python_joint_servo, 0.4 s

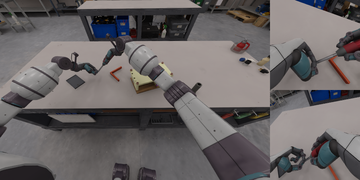R joints 86 -1 -55 69 57 -66 61, 789 335 139, -40 62 -67, 91 22 -34, 22, tips 20 35 153, 33 78 155, 9 77 154. L joints 46 59 -19 96 73 -56 58, 740 411 56, 5 -71 -70, -85 -40 34, 0, tips 24 -50 133, 28 -66 135, 9 -56 81. Torso joints 417. Base. Head 8 54. Camera 216 10 599, 58 8 -81, 14 -99 0
right.servo_j([1.507, -0.017, -0.952, 1.209, 1.003, -1.145, 1.064])
right.gripper.move(0.022)
right.move_thumb(0.020, 0.035, 0.153)
right.move_index(0.033, 0.078, 0.155)
right.move_middle(0.009, 0.077, 0.154)
left.servo_j([0.804, 1.034, -0.324, 1.683, 1.270, -0.979, 1.008])
left.gripper.move(0.000)
left.move_thumb(0.024, -0.050, 0.133)
left.move_index(0.028, -0.066, 0.135)
left.move_middle(0.009, -0.056, 0.081)
torso.move(0.417)
base.move(0.000, 0.000, 0.000)
head.move(0.140, 0.942)

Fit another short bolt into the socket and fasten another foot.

right.servo_j([1.509, -0.017, -0.954, 1.209, 1.002, -1.149, 1.063])
right.gripper.move(0.007)
right.move_thumb(0.024, 0.062, 0.144)
right.move_index(0.031, 0.063, 0.151)
right.move_middle(0.009, 0.069, 0.151)
left.servo_j([0.807, 1.028, -0.329, 1.688, 1.260, -0.980, 1.016])
left.move_thumb(0.025, -0.054, 0.131)
left.move_index(0.029, -0.061, 0.132)
left.move_middle(0.009, -0.055, 0.083)
head.move(0.138, 0.942)
